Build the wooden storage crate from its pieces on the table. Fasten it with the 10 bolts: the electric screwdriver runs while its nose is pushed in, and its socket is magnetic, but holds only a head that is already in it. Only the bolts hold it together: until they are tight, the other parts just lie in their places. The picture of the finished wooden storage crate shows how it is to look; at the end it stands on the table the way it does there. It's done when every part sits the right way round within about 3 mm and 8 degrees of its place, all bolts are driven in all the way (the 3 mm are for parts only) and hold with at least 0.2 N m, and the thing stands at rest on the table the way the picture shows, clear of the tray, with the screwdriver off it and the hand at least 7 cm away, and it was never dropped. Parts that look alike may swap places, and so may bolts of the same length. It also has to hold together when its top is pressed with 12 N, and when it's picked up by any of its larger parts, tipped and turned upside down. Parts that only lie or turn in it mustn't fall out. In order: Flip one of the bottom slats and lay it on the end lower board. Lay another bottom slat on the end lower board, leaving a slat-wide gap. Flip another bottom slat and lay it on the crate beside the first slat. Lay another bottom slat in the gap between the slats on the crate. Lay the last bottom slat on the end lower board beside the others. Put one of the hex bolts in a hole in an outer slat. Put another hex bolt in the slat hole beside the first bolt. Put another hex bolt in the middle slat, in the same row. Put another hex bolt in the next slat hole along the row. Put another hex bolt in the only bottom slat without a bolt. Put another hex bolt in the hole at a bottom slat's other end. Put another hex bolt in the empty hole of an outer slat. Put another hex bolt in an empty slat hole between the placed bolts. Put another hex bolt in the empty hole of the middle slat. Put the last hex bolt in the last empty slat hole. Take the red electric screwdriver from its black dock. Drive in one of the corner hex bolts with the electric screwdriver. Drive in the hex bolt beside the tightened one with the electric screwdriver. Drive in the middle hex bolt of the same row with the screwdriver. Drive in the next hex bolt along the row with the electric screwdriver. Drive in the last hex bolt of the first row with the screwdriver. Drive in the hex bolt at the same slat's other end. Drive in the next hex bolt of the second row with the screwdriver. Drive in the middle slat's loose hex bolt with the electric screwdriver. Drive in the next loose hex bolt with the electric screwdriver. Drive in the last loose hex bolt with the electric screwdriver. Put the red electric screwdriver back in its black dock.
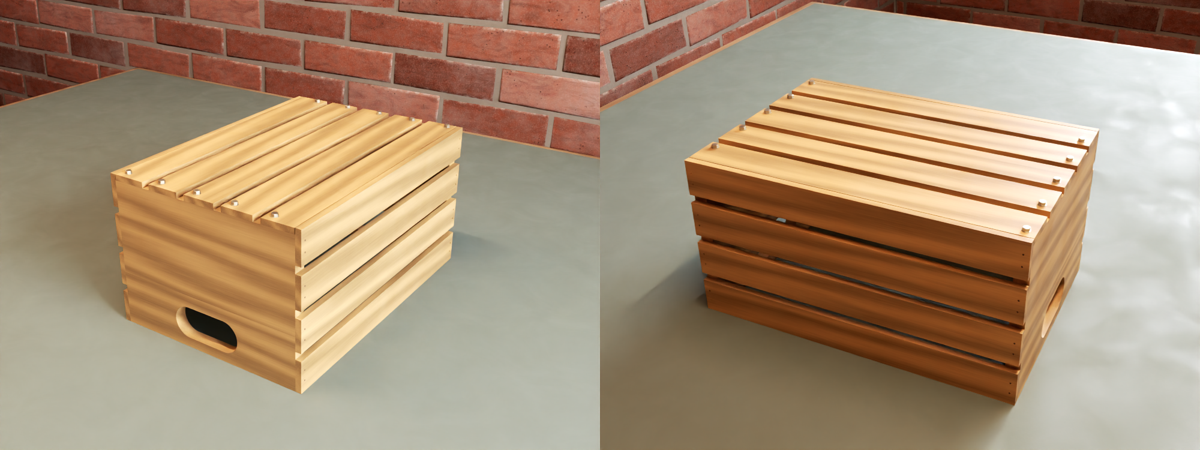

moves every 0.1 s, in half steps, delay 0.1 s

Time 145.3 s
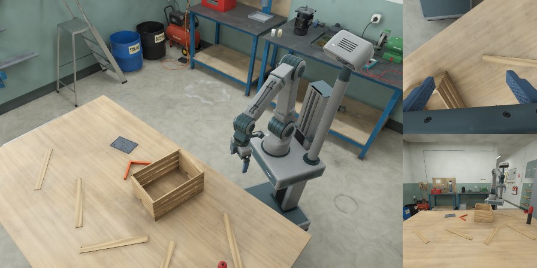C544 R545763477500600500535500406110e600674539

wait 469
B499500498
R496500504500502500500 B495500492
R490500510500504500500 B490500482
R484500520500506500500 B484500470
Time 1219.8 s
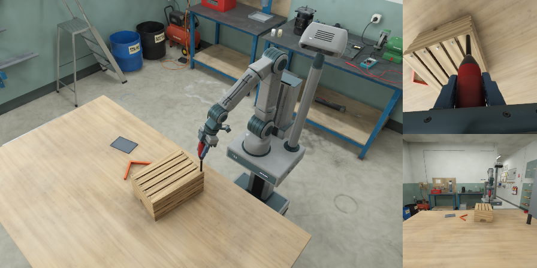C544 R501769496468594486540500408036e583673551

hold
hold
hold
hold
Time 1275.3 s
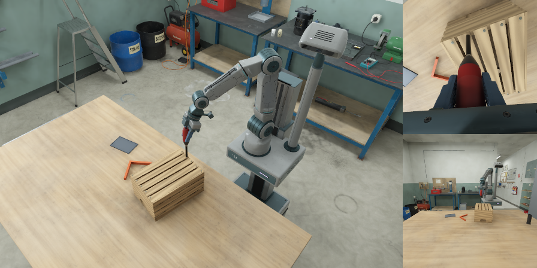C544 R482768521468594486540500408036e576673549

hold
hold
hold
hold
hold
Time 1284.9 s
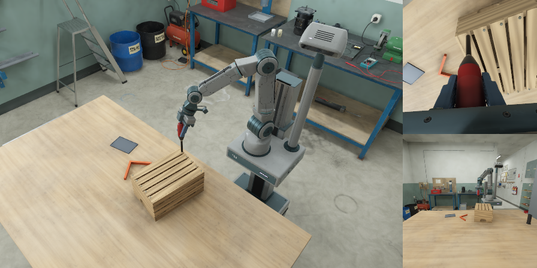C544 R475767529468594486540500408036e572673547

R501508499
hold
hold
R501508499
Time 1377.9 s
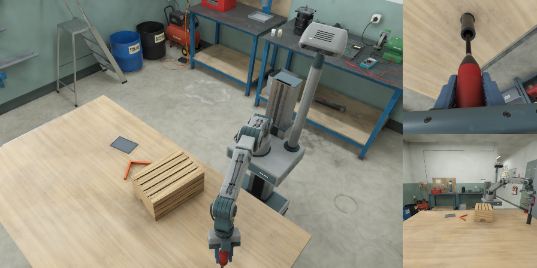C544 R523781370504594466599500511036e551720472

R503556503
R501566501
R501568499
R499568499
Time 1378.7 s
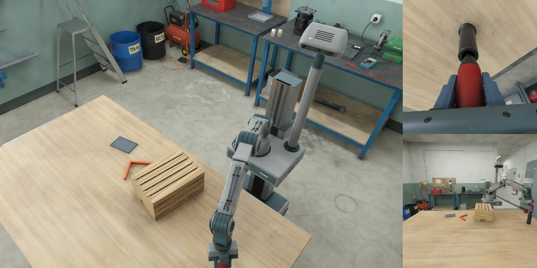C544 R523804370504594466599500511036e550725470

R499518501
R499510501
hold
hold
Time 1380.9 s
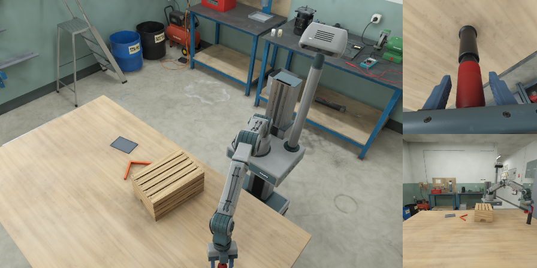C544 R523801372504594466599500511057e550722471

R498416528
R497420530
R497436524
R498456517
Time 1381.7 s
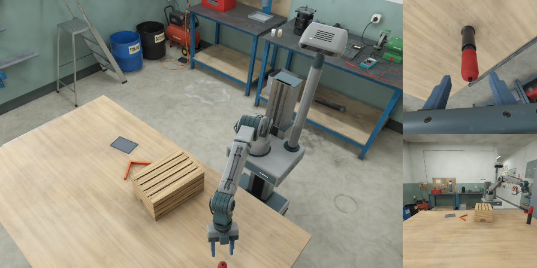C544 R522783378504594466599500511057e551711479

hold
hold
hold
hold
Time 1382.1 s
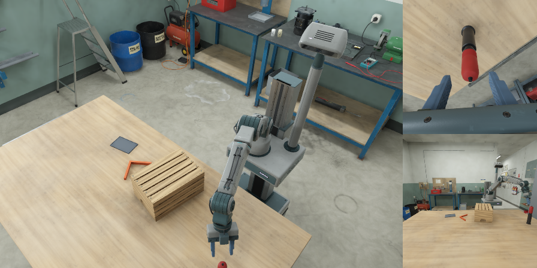C544 R522783378504594466599500511057e551711479

hold
hold
hold
hold
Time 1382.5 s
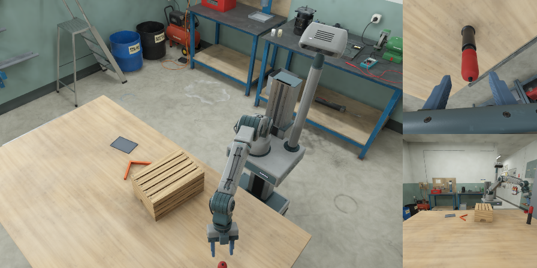C544 R522783378504594466599500511057e551711479

done
